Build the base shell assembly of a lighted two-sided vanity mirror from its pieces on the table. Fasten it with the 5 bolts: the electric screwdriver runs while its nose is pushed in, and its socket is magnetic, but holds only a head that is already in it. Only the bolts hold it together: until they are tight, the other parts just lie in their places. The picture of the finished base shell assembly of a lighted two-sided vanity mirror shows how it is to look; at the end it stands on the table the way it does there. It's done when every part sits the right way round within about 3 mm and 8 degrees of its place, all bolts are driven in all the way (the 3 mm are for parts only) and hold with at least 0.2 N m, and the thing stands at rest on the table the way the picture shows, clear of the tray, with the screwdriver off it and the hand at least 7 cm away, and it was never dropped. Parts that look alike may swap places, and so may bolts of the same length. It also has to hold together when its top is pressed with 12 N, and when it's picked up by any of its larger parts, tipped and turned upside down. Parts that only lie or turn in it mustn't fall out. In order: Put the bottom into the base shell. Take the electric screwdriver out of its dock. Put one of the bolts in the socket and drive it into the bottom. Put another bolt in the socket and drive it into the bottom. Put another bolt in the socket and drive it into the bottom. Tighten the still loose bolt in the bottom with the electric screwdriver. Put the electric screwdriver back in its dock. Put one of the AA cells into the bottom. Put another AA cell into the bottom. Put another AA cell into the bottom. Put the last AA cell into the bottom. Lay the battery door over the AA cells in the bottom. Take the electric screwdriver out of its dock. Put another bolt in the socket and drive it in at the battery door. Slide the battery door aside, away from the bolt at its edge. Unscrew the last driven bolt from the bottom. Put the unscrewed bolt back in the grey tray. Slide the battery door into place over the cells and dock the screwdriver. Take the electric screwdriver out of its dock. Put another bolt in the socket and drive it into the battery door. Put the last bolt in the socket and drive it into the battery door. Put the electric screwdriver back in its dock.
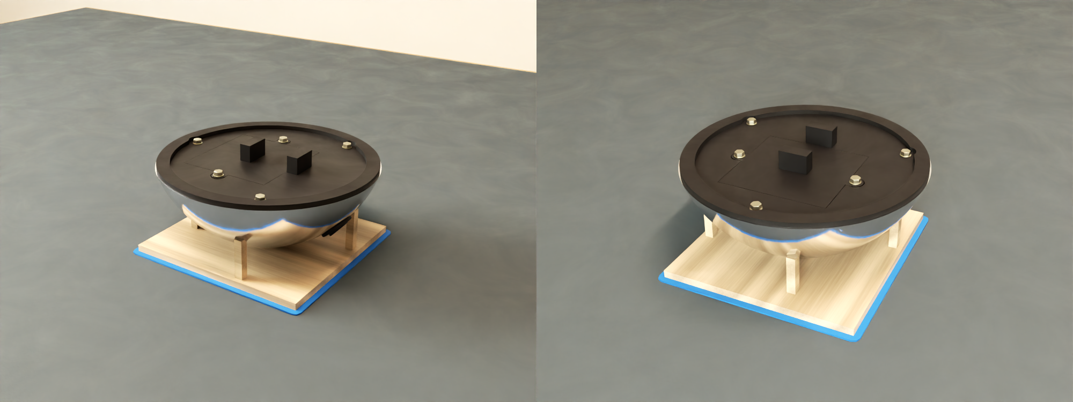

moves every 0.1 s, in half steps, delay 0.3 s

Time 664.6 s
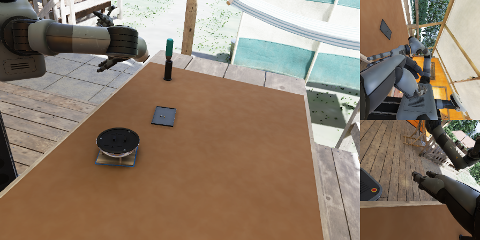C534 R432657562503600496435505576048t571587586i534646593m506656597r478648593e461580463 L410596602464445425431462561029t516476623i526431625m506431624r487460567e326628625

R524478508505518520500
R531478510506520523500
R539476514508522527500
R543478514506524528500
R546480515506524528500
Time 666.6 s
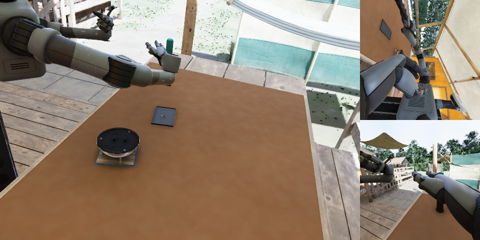C534 R475636582434562542525465590048t571587586i534646593m506656597r478648593e459603461 L410596602464445425431462561029t516476623i526431625m506431624r487460567e326628625

R544494522506524528500
R545492524506524528500
R543494525508524527500
R539494526507524525500
R537494527507524525500
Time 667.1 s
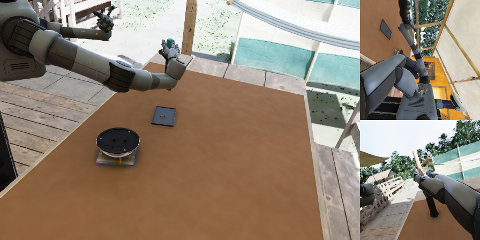C534 R489633588432541561553470580048t571587586i534646593m506656597r478648593e458610466 L410596602464445425431462561029t516476623i526431625m506431624r487460567e326628625

R535496526508524527500
R531498527506524528500
R527498527505524526500
R522500526507522525500
R514502522506520521500
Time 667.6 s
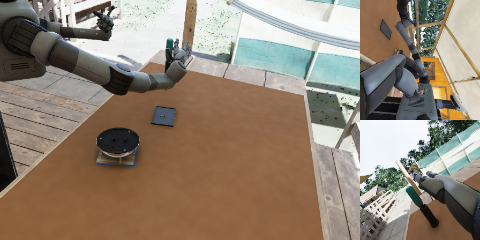C534 R502632596440518578577484562048t571587586i534646593m506656597r478648593e455617473 L410596602464445425431462561029t516476623i526431625m506431624r487460567e326628625

R509504520504518518500
R504504518503514516500
R499504515503510514500
R496502512503508509500
R498502507502506506500
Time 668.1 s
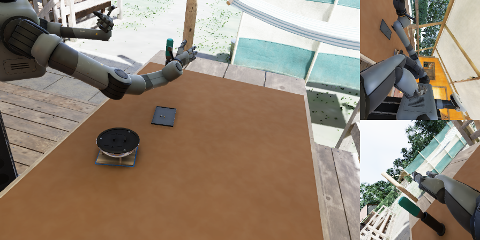C534 R507632602452504588588498548048t571587586i534646593m506656597r478648593e452622476 L410596602464445425431462561029t516476623i526431625m506431624r487460567e326628625

hold
R500500500
hold
hold
hold
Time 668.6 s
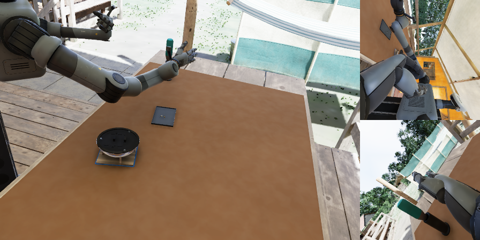C534 R507633605458499591591504542048t571587586i534646593m506656597r478648593e450626478 L410596602464445425431462561029t516476623i526431625m506431624r487460567e326628625

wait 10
R487500522
R467500550
R454500567500502500500
R451500571
R461500558
R471498544
R480500535
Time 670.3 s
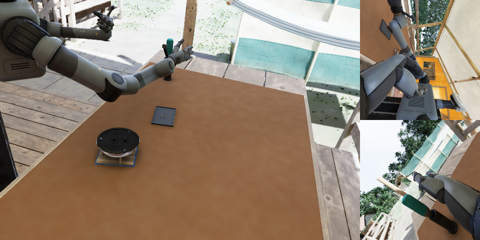C534 R501633613458498591591504542048t571587586i534646593m506656597r478648593e446629484 L410596602464445425431462561029t516476623i526431625m506431624r487460567e326628625

R482500532
R484500527
R489498517
R493498511
R495500510
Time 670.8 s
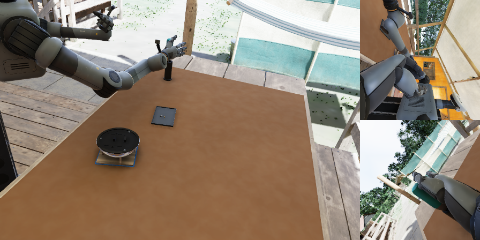C534 R493633626459498591591504541048t571587586i534646593m506656597r478648593e441631495 L410596602464445425431462561029t516476623i526431625m506431624r487460567e326628625

R494500508
hold
Rt500501500
hold
Rt499501500
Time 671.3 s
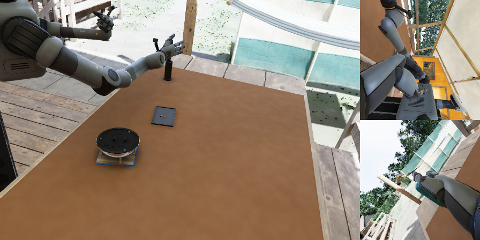C534 R491633629459498591591504541048t571587586i534646593m506656597r478648593e439631498 L410596602464445425431462561029t516476623i526431625m506431624r487460567e326628625

Rt499500500
Rt500499500i500497503m500500501
Rt499502498i498482515m500490510r500496504
Rt498503498i495457519m500465522r502479517
Rt497505496i495448510m500445516r505453519
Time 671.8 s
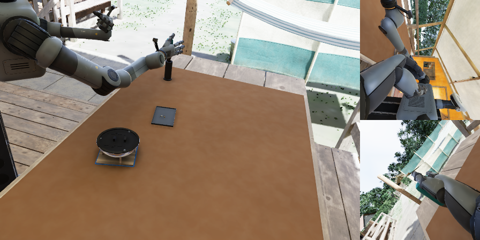C534 R491632629459499591591504541048t572587586i534646593m506656597r478648593e439631498 L410596602464445425431462561029t516476623i526431625m506431624r487460567e326628625

Rt499505495i496459498m500442502r505446509
Rt499504496i498479495r504459498
Rt498503497i499492497r502479495
Rt495504498i500495497m500496498r501491497
Rt494504499r500494497
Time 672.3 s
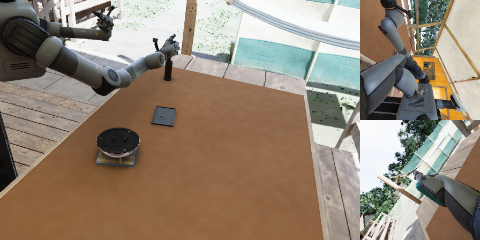C534 R491633629459499591591504541000t571591582i528591609m506601616r482602613e439631498 L410596602464445425431462561029t516476623i526431625m506431624r487460567e326628625

hold
Rt498501500m500485493r501485491
Rt499500500r500498499 L500500500
R501502502500500500500m500486492
Ri500497499m500492494r500501500
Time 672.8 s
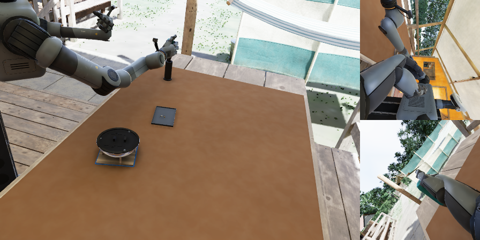C534 R491632629459499591591504541000t567595579i527582605m506585611r484580606e439631498 L410596602464445425431462561029t516476623i526431625m506431624r487460567e326628625

R501502502i500494496m500497498r500495496
R503502503500500500500i499493496m500496497r500494496
Ri499493496m500495496r500494497
R503502501i499493497m500495496r500494496
R503502501t498501501i499493496m500494495r500494496
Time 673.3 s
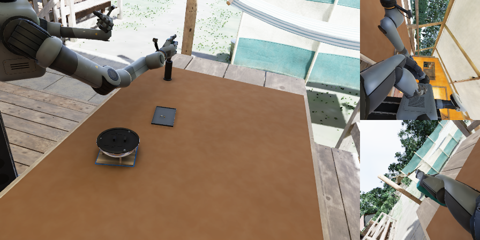C534 R491632630459498591591504541000t568594579i527578603m506569603r485574603e439631499 L410596602464445425431462561029t516476623i526431625m506431624r487460567e326628625

R503502501i499493496m500495495r500494496
R505502502
Rm500496496
R503500501i500495497m500496496r500497497
R501492502
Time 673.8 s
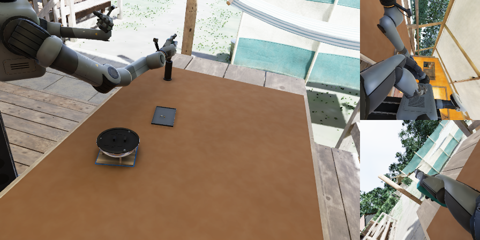C534 R491633631458498591591503542000t571593579i526571600m506562600r485566598e439630501 L410596602464445425431462561029t516476623i526431625m506431624r487460567e326628625

R501492502m500496496r500497498
R501496502i500495496r500497497
R501498502m500496496r500497497
Rr500497497
Ri500496496m500497496r500497497
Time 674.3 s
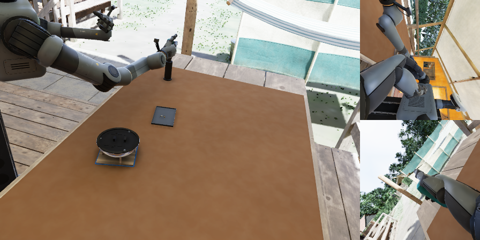C534 R492633632458497591591504542000t571593579i526568600m506559599r485563597e438629502 L410596602464445425431462561029t516476623i526431625m506431624r487460567e326628625

Ri500496496m500497496r500497497
Ri500496496m500497496r500497497
Ri500496496m500497496r500497497
Ri500496496m500497496
Ri500496496m500497496r500497497
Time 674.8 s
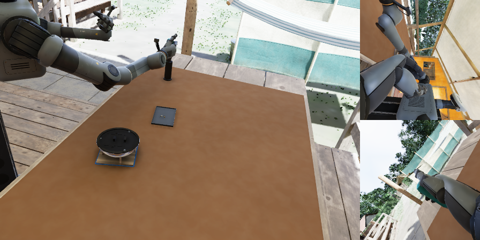C534 R492633632458497591591504542000t571593579i526566600m506557598r486560596e438629503 L410596602464445425431462561029t516476623i526431625m506431624r487460567e326628625

Ri500496496m500497496
Ri500496496m500497496r500497497
Ri500496496m500497496
Ri500496496r500497497
Ri500496496m500497496
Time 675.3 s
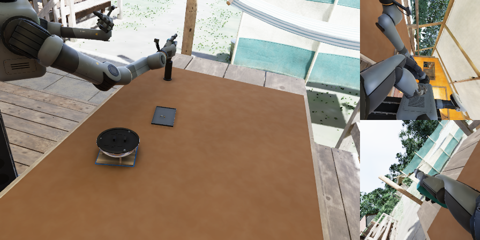C534 R492633633458497591591503542000t572593579i526564599m506555597r486559595e438629503 L410596602464445425431462561029t516476623i526431625m506431624r487460567e326628625

Ri500496496r500497497
Ri500496496m500497495
Ri500496496r500497497
Ri500496496m500497495
hold
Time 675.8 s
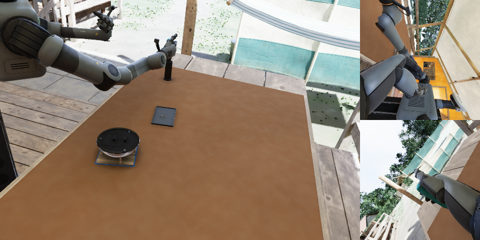C534 R492633633458496591591503542000t572593579i526563599m506554597r486558595e438629503 L410596602464445425431462561029t516476623i526431625m506431624r487460567e326628625

Ri500496496m500497495r500497497
hold
hold
Ri500496495m500497495r500497497
hold
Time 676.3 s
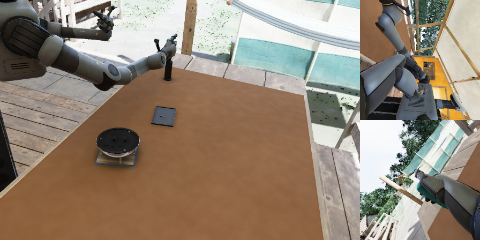C534 R492633633458496591591503542000t572592579i526562599m506553596r486557595e438629503 L410596602464445425431462561029t516476623i526431625m506431624r487460567e326628625

hold
Rm500497495
Ri500496496r500497497
hold
hold
Ri500496495m500497495
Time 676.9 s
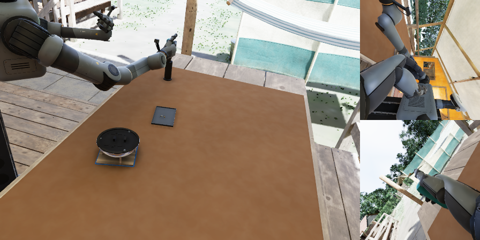C534 R492633633458496591591503542000t572592579i526561599m506552596r486556594e438629503 L410596602464445425431462561029t516476623i526431625m506431624r487460567e326628625

hold
hold
Ri500496495m500497495r500497497
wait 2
Ri500496495
Rm500497495
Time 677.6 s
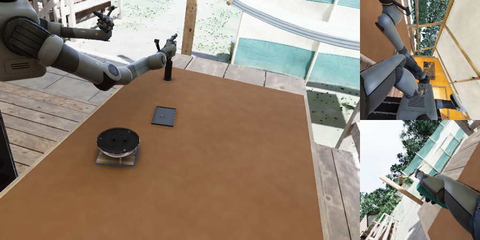C534 R492633633458496591591502542000t572592579i525560599m506551595r486555594e438629503 L410596602464445425431462561029t516476623i526431625m506431624r487460567e326628625

hold
hold
Ri500496495r500497497
hold
hold
Rm500497495
Ri500496495
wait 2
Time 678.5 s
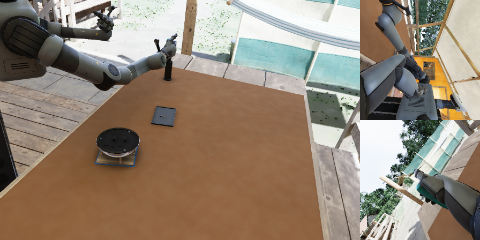C534 R492633632458496591591502542000t572592579i525559599m506550595r486555594e438629503 L410596602464445425431462561029t516476623i526431625m506431624r487460567e326628625

hold
hold
hold
hold
hold
hold
hold
hold
hold
hold
hold
hold
Rr500497497
hold
hold
Rm500497495
Ri500496495
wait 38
R500498500
R501498502
R499498503i500496495m500497495
R499498504r500497497
R501496502m500497495
